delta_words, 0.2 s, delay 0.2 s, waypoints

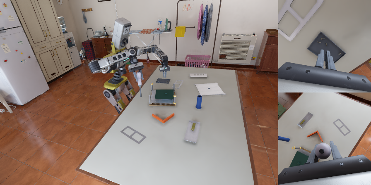R -47 546 1099, 23 82 -52, -91 0 -42, 35. L 213 804 1632, -1 100 0, -99 -1 -10, 7. Base. Camera 873, -5 52 85, 100 9 0

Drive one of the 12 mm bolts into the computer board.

R up 1 away 1 tipaway 0 close 20 L left 8 down 8 near 4 ccw 26 open 1 B500500500
